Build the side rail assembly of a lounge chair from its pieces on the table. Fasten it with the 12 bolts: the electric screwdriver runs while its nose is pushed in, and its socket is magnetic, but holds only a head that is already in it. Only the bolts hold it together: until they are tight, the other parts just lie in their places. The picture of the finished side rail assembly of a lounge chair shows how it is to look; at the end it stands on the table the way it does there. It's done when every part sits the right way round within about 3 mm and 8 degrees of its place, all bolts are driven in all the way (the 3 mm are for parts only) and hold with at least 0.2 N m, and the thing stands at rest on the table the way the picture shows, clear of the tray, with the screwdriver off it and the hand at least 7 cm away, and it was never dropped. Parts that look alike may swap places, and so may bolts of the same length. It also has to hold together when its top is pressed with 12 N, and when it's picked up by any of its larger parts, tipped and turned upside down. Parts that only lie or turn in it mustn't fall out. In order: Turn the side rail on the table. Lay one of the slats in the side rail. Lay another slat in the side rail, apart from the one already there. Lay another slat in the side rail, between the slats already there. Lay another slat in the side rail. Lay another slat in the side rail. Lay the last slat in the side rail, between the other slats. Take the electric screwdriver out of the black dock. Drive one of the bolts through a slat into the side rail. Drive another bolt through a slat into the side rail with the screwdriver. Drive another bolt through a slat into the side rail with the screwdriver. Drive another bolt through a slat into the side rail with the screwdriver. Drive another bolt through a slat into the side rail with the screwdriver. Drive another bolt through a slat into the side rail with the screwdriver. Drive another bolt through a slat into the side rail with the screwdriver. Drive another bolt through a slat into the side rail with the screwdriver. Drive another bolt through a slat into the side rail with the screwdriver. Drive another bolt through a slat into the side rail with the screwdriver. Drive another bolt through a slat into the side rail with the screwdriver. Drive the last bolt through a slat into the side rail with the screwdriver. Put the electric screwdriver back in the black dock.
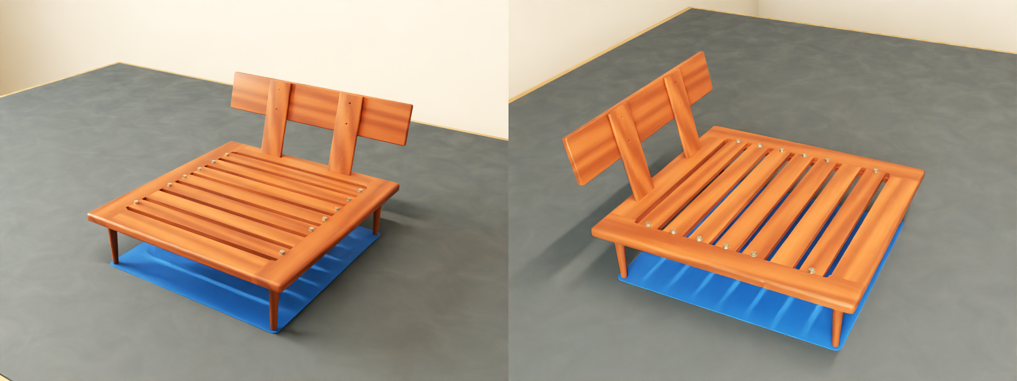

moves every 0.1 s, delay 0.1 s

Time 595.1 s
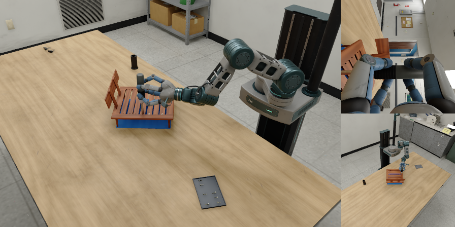C537 R464690548403499525518429568042t500469656i531500656m500530656r470500656e562635525

Rt499525489i466495481m495464478r540495474
Rt499525489i466495481m495464478r540495474
Rt499525489i466495481m495464478r540495474
Rt499526488i466495481m495464478r540495474
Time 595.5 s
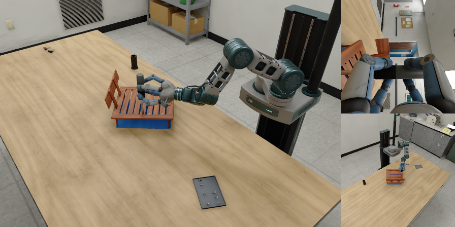C537 R464691549403499524518429569042t500469656i532500656m500530656r470500656e562635525

Rt499526488i465495481m495464478r540495474
Rt499526488i466495481m495464478r540495474
Rt499526488i465495481m495464478r540495474e507505502
Rt499526488i465495480m495464478r540495474
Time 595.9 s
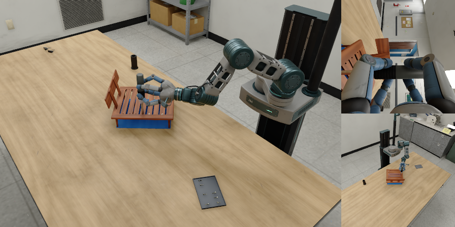C537 R464691549403499525518429569042t500469656i532500656m500530656r470500656e562635525

Rt499526488i465495480m495464478r540495474
Rt499526488i465494480m495464478r540495474
Rt499526488i466494480m495464478r540495474
Rt499526488i466494480m495464478r540495474
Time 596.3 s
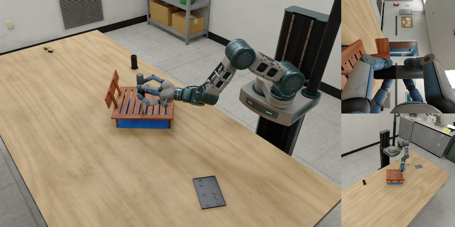C537 R464690549403499525518429568042t500469656i532500656m500530656r470500656e564636525

Rt499526488i466494480m495464478r540495474
Rt499525488i466494480m495464478r540495474
Rt499525488i466494480m495464478r540495474
Rt499525489i466494481m495464479r540495474
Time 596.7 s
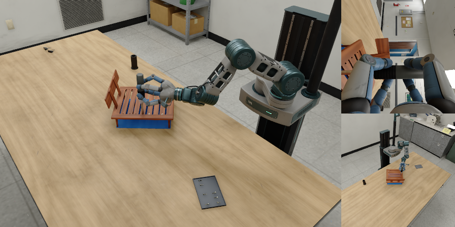C537 R464690549403499525518429568042t500469656i532500656m500530656r470500656e564636525

R500503500t499525489i466494481m495464479r540495474
R500501500t499525489i466494481m495464479r540495474
R500499500t499526488i466494480m495464478r540495474
R500498500t499526488i466494480m495464478r540495474
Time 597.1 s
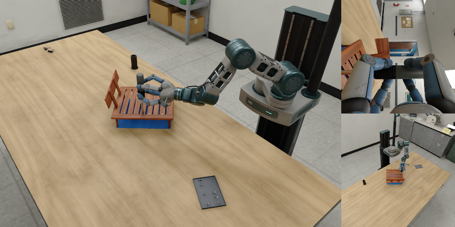C537 R464690549403499525518429569042t500469657i532500656m500530656r470500656e564635525

R500497500t499526489i466494481m495464479r540495474
R500496500t499526489i466494481m495464479r540495474
R500494500t499526488i466494481m495465479r540495474
R500492500t499526488i466494481m495465479r540494474
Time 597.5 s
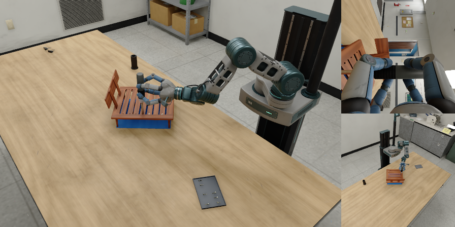C537 R464690549403500525518429569042t500469657i532500656m500530656r470500656e565634526

R499490500t499526488i466494481m495465479r540494474
R500493501t499526488i466494481m495465479r540494474
R499495500t499526488i466494481m495465479r540494474
Rt499526488i466494481m495465479r540494474
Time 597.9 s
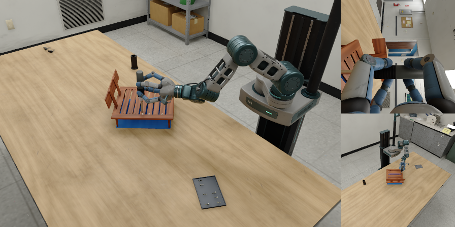C537 R464686549403500525518430569042t500469657i532500656m500530656r470500656e566632526

R500499500t499526488i466494481m495465479r540494474
Rt499526488i466494481m495465479r540494474
Rt499526488i466494481m495465479r540494474
Rt499526488i466494481m495465479r540494474
Rt499526488i466494481m495465479r540494474
Rt499526488i466494481m495465479r540494474
Rt499526488i466494481m494465479r540494474
Rt499526488i466494481m494465479r540494474
Rt499526488i466494481m494465479r540494474
Rt499526488i466494481m494465479r540494474
Rt499526488i466494481m494465479r540494474
Rt499526488i466494481m494465479r540494474
Rt499526488i466494481m494465480r540494474
Rt499526488i466494481m494465480r540494474
Rt499526488i466493481m494465480r540494474
Rt499526488i466493481m494465480r540494474
Rt499526488i466493481m494465480r540494474
Rt499526488i466493481m494465480r540494474
Rt499526488i466493481m494466480r540494474
Rt499526488i466493481m494466480r540494474
Rt499526488i466493481m494466480r540494474
Rt499526488i466493481m494466480r540494474
Rt499526488i466493481m494466480r540494474
Rt499526488i467493481m494466480r540494474
